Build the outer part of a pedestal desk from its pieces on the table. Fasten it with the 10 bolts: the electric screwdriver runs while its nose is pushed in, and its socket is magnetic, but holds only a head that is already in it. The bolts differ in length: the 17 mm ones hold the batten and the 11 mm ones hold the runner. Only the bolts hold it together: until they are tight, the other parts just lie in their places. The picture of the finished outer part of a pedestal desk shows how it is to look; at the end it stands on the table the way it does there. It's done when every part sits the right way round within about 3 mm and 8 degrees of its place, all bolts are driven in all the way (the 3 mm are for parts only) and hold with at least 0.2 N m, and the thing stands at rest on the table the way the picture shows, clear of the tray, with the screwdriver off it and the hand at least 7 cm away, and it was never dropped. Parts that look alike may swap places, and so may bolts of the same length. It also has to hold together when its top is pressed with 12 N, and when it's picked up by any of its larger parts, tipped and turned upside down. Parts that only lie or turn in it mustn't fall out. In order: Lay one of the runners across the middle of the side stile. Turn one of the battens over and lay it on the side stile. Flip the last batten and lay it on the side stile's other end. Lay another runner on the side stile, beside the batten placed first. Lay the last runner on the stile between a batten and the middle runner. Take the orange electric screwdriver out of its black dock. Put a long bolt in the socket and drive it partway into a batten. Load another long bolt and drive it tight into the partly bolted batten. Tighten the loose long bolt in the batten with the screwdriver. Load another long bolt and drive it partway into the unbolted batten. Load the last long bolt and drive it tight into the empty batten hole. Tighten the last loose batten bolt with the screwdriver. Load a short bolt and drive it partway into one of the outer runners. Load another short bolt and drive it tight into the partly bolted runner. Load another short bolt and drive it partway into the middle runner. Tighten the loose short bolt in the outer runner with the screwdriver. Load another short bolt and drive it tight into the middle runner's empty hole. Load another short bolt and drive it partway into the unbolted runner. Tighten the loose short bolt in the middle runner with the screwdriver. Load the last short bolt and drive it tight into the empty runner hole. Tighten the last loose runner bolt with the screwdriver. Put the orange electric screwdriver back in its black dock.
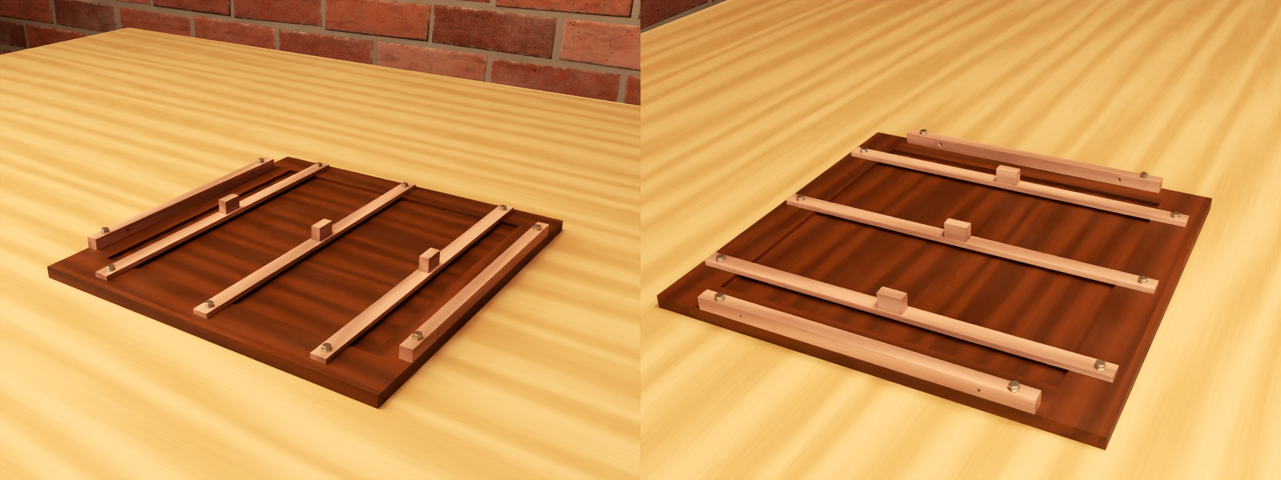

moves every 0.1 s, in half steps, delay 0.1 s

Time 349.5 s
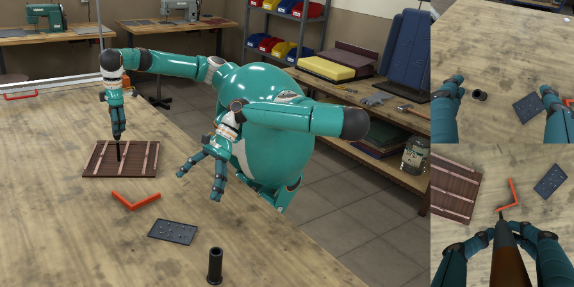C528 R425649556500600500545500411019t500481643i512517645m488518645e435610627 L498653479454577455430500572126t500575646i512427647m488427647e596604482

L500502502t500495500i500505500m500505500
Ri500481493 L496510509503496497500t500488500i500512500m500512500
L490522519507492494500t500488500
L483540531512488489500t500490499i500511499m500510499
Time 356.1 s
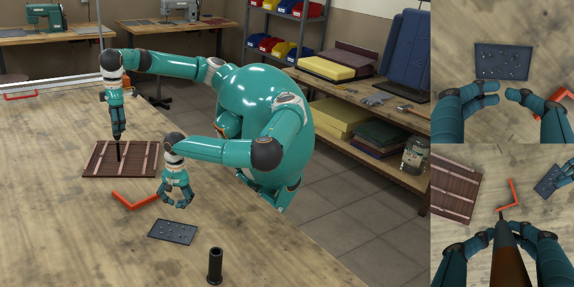C528 R425649556500600500545500411019t500481644i512517645m488518645e435611627 L479701517500600500403500526007t500513630i512489631m488489630e542628480

L505512495500534500500
L507518494500558500500
L508524492500578502500e510504500
L512528489500590502500
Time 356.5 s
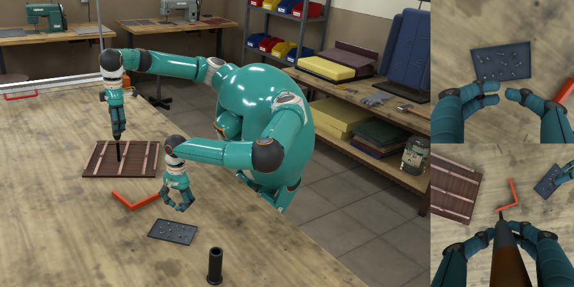C528 R425649556501600500545500411019t500481644i512517645m488518645e435610627 L480704516500600500418500557007t500513630i512489631m488489630e543629480

L514530488500598500500
L518536489500602498500
L516528488500600500500
L514526490500592502500e511502495
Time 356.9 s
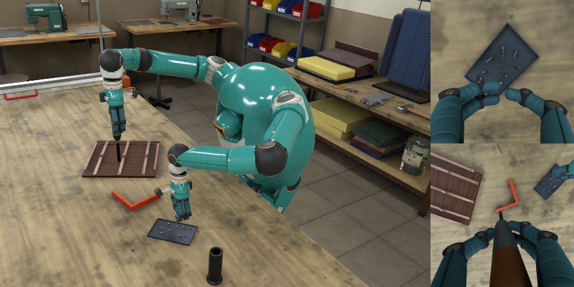C528 R425649556501600500545500411019t500481644i512517645m488518645e435610627 L483710514500600500469500595007t500513630i512489631m488489630e545631479

L511524493500580502500
L507516496500558500500
L505508497500536500500
Ri500480492 L503504497500516500500
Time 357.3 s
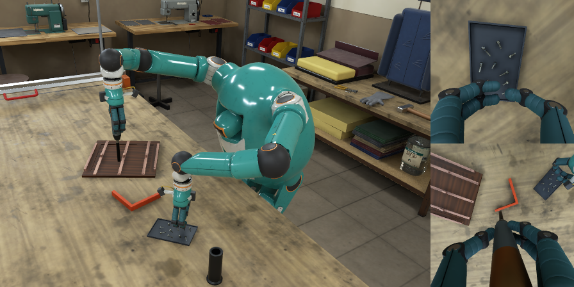C528 R426649556500600500545500411019t500481644i512517645m488518645e435610627 L485715512500600500527500596007t500513630i512489631m488489630e547632478

L502502500
L500500500500500500500
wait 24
L498502500
L496506501
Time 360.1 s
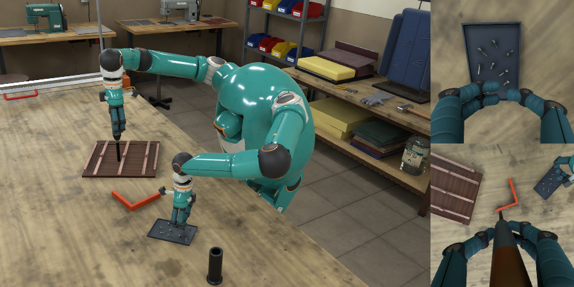C528 R425649556500600500545500411019t500481644i512517645m488518645e435610627 L485716512500600500533500594007t500513630i512489631m488489630e547632478

L494510501
L495510503
L495508505500502500500
L495508503
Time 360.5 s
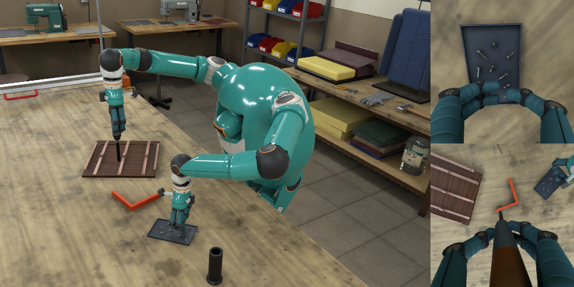C528 R425649556500600500545500411019t500481644i512517645m488518645e435610627 L484717513500600501534500594007t500513630i512489631m488489630e546634479

L494510501
L495510503
L495510503
L495508503
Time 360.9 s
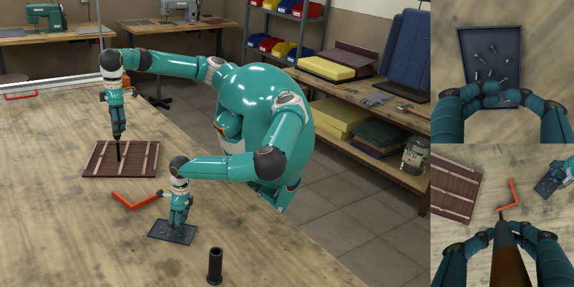C528 R425649556500600500545500411019t500481644i512517645m488518645e435610627 L483719513500600501534499594007t500513630i512489631m488489630e545635479

L496508501
L496510501
L498510500
L500508500
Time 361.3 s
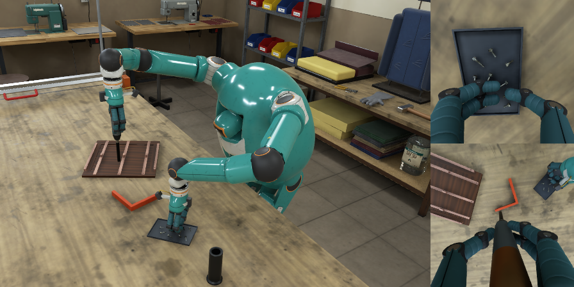C528 R426649556500600500545500411019t500481644i512517645m488518645e435610627 L482722514500600501534499594007t500513630i512489631m488489630e543637480

L500508500
L500508500
L500506500
L502504500
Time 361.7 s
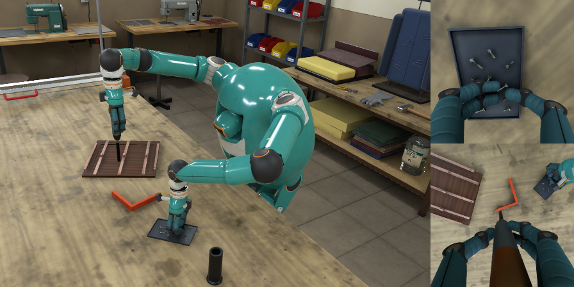C528 R425649556500600500545500411019t500481644i512517645m488518645e435610627 L482723514500600500534500594007t500513630i512489631m488489630e543638480

L502506501
L502508500
L500500500
hold
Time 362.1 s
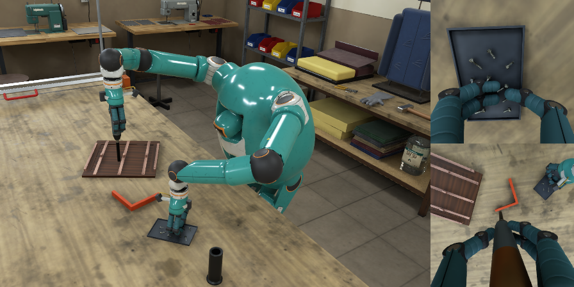C528 R426649556500600500545500411019t500481644i512517645m488518645e435610627 L482724514500600500534500594006t500512629i512489630m488489630e543638480

hold
hold
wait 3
Lt500497500i500502500m500502500
Lt500494500i500505500m500505500
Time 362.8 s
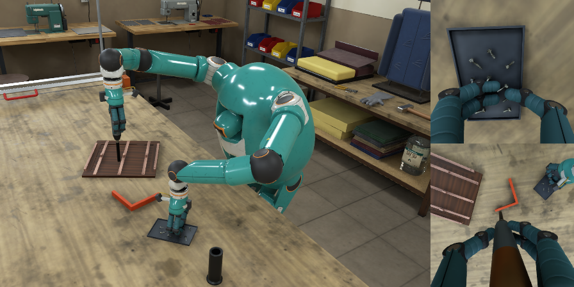C528 R426649556500600500545500411019t500481644i512517645m488518645e435610627 L482723514500600500534500594007t500512629i512489630m488489630e543638480

L502502500
Lt500496500i500505500m500505500
Ri500480491 Lt500500499i500501500m500501500
Lt500498499i500502499m500502499
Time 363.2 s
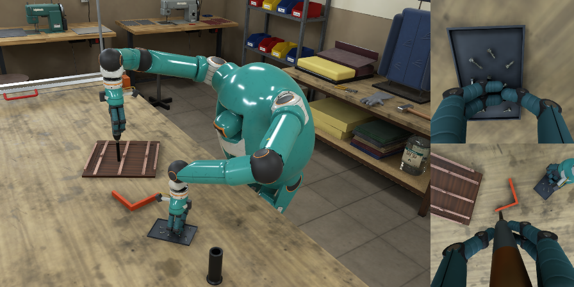C528 R426649556500600500545500411019t500481644i512517645m488518645e435610627 L482723514500600500534500594000t500507629i512494630m488494630e543638480

Lt500496497i500503498m500503498
L500498500
L498494500i500502499m500502499
Rt500528487 L496488501t500499500i500501500m500501500
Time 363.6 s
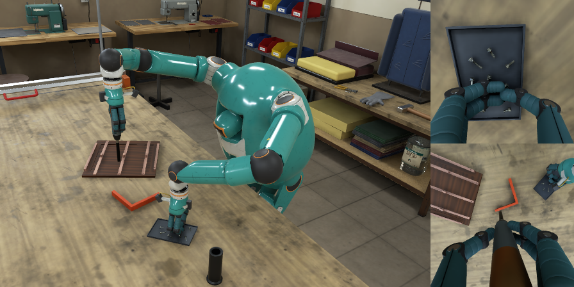C528 R425649556501600500545500411019t500481644i512517645m488518645e435610627 L482723514500600501534499594000t500505628i512495629m488496629e543637480

L497482503
L497476505
Rt500528486 L498474507
L500482506
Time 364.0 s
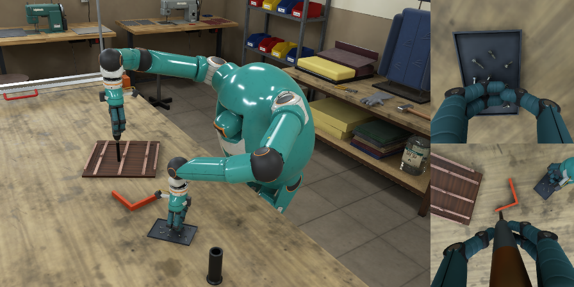C528 R425649556500600500545500411019t500481644i512517645m488519645e435610627 L482719514500600500534500594000t500505628i512495630m488495630e543635480

hold
hold
hold
L500500500
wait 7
L500498500500496500500
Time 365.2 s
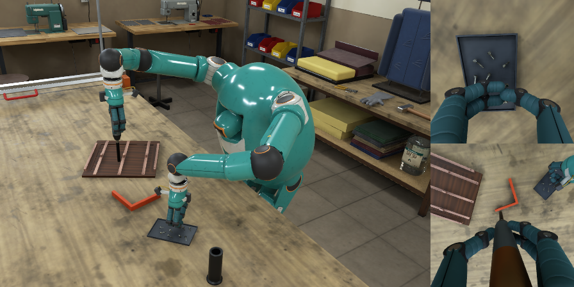C528 R425649556500600500545500411019t500481644i512517645m488519645e435610627 L481718515500600500534500594000t500505628i512495630m488495630e543635480

L500494500500484500500
L499486502500464500500
L497478505500440500500
L496472509500420500500
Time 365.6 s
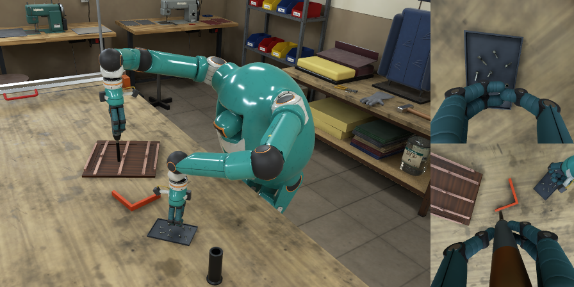C528 R425649556500600500545500411019t500481644i512517645m488519645e435610627 L481715515500600500508500600000t500505628i512495630m488495630e543634480

L497468511500406500500
L496466509500400498500e494484501
L498464507500400498500
L498466507500402500500
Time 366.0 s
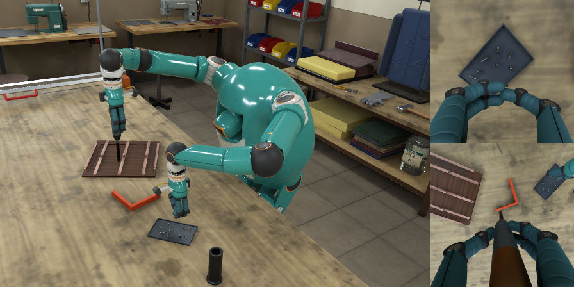C528 R426649556500600500545500411019t500481644i512517645m488519645e435610627 L480708517500600500447500585000t500505628i512495630m488495630e543632480

L496470507500408500500
L495474505500422500500
L495482503500444500500
L497488503500466500500
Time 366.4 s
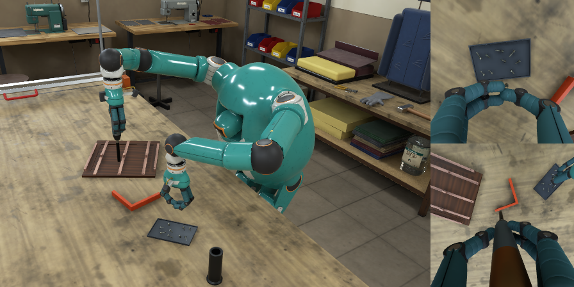C528 R425649556500600500545500411019t500481644i512517645m488519645e435610627 L479702518500600500406500533000t500505628i512495630m488495630e542630480

hold
L500498500500496500500
hold
hold
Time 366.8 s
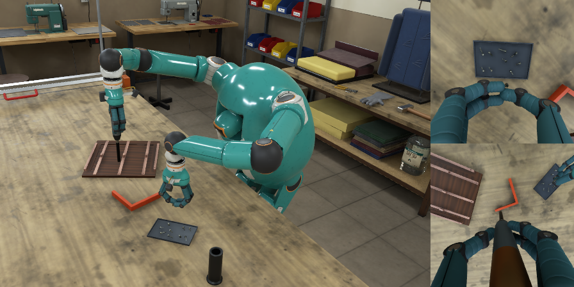C528 R426649556500600500545500411019t500481644i512517645m488519645e435610627 L479701519500600500404500527000t500505628i512495630m488495630e542630480

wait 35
Ri500481492
hold
hold
hold
hold
hold
hold
R508504506495500497500 L502488501500502500500
R520512514488500495500 L503472503499506502500e506478499
R535528526474500488500 L500444506498510509500
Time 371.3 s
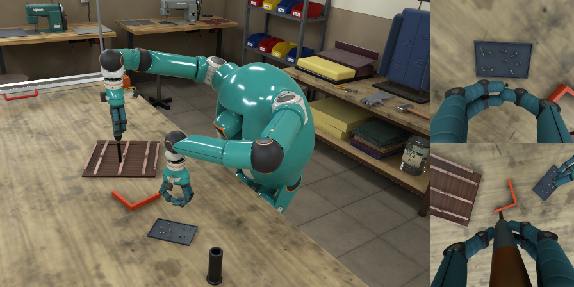C528 R427650556502600497545497411019t500481644i512517645m488519645e435611628 L479699519500600500404500528000t500505628i512495630m488495630e542629480

R550544537463500483500 L496416509497516511500
R562554549457500478500 L499402511497520513500
R571554554453500477500 L499394511498522515500
R570550550457500478500 L498394517498528517500
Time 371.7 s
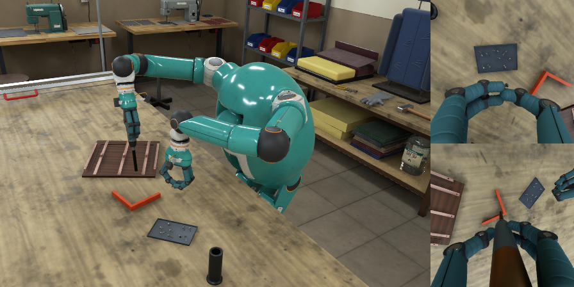C528 R439660564514594470543466416019t500481644i512517645m488519645e429622650 L479681521490600499409491540000t500505628i512495630m488495630e546620479

R560542541467500482500 L492392525498532523500e521452501
R539528525476500487500e511528569 L487398530499542529500
R521514511485500491500 L485408533503552536500
R509504504t500528485 L483434537509564545500
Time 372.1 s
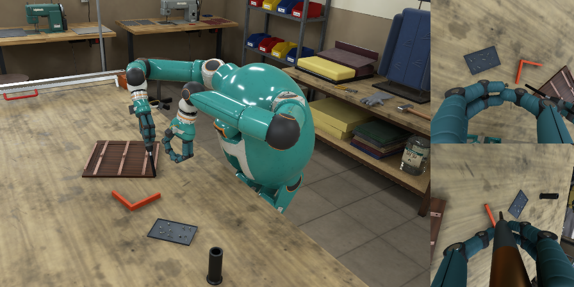C528 R450668571525582448537443427019t500481644i512517645m488519645e430633675 L476655528467594505432472568000t500505628i512495630m488495630e554610479

R507506502497500497500 L482476544515574550500
R505504503 L481522546518574549500
R505504503498500499500 L482566542520568547500
R503504503 L485596533522556538500e531582490
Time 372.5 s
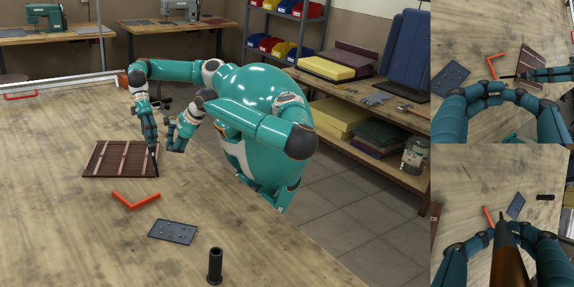C528 R452669572526581447536441428019t500481644i512517645m488519645e431634676 L471658538448575540490448585000t500505628i512495630m488495630e565621475

R503502505498500499500 L489608523519546528500
R503500505496500499500 L490612519518538522500
R503504503 L494614516516530516500
R503502503498500499500 L493610514514526513500
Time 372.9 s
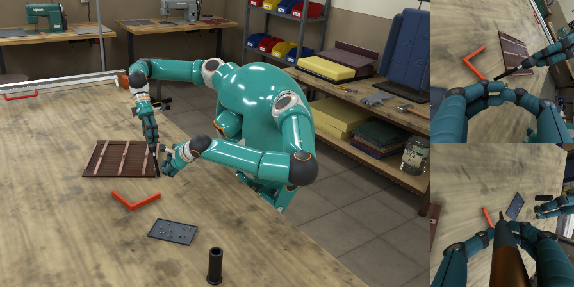C528 R452670573527579445535439429019t500481644i512517645m488519645e432635678 L469678543450561562521439576000t500505628i512495630m488495630e566636475

R505502503498500499500 L493610514511522512500
R508506500498500499500 L493608514509520512500
R509512494498500499500 L493604514509518510500e485586531
R509524487 L495584512506514507500
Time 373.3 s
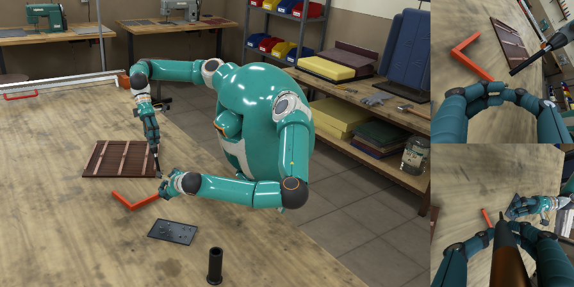C528 R454672572528578444535437430019t500481644i512517645m488519645e432636679 L467704546458549576540435565000t500505628i512495630m488495630e563663482

R512532483 L496558509503510505500
R513528484 L497530505
R509520487 L500512502
R504510493
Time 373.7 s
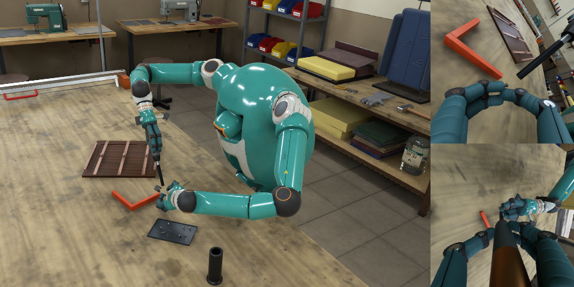C528 R456678569528578444535437430019t500481644i512517645m488519645e431641676 L467712548460547579544435561000t500505628i512495630m488495630e561669485

R501504498
hold
hold
hold
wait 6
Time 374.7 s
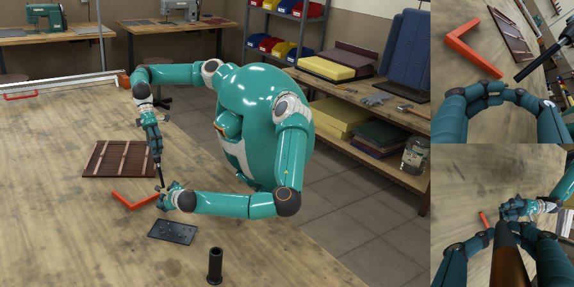C528 R456678568528578444535437430019t500481644i512517645m488519645e431641675 L467712548460547578544435562000t500505628i512495630m488495630e561669485

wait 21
R500502498
R498510492
R500516490
R500512492
R501506496
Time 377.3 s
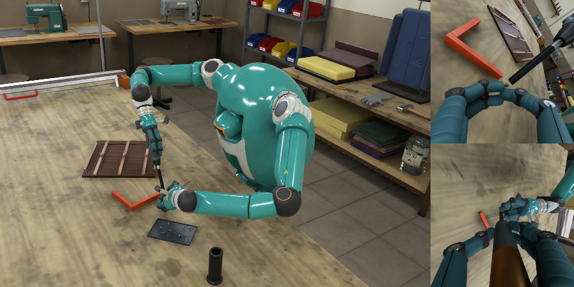C528 R456681567528578444535437430019t500481644i512517645m488519645e431643674 L467712548460547578544435562000t500505628i512495630m488495630e561669485

R501504496 L500498500
R501504498500502498500
R500504500501506496500
R500502500504514491500 Li500502499
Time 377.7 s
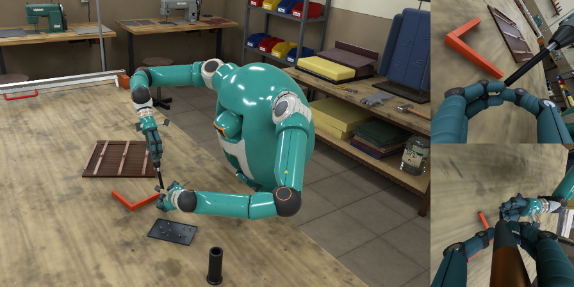C528 R456682566528578444534437430019t500481644i512517645m488519645e431643673 L467712547460547578544435562000t500505628i512495630m488495630e562669485

R501500496509524485500 Lt500498499i500503499m500502499
R500498494512532481500
R503498495513538476500 Lt500497498
R506498499512542472500 Li500504498m500503499
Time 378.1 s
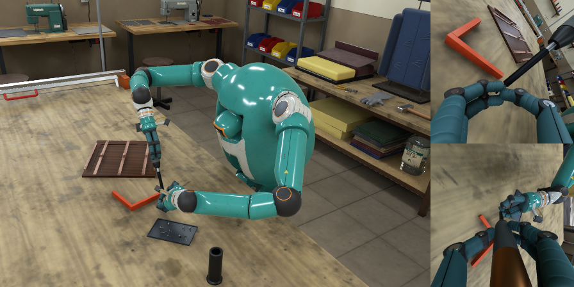C528 R456682566527578444515439422019t500481644i512517645m488519645e431643673 L467712547460547578544435562000t500505628i512494630m488496630e562669485

R507500502512542472500e500492502
R503502503511534479500
R498502500504514491500
R498502499497492505500 Lt500497498
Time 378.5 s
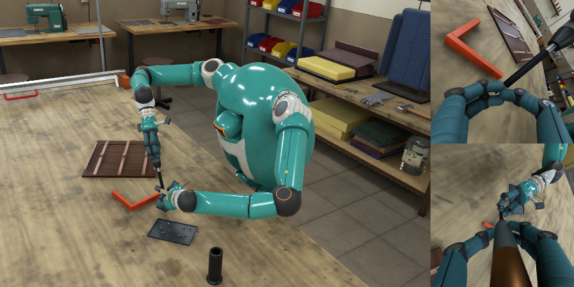C528 R457682566525578443480447418019t500481644i512517645m488519645e431642673 L467712548460547578544435562000t500504628i512494630m488496630e562669485

R498500499492472516500
R499500496488462526500
R501500496486460528500
R503500497486460526500
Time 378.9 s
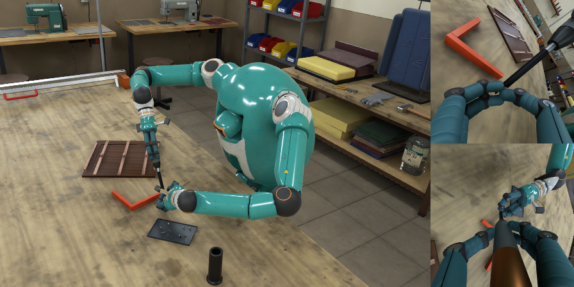C528 R456682566526578443504440420019t500481644i512517645m488519645e431643673 L467712548460547578544435562000t500504628i512494630m488496630e562669485

R502500500486460526500 Li500505498
R502502501486458526500
R500502500486458526500
R498502499486460528500 Li500504499
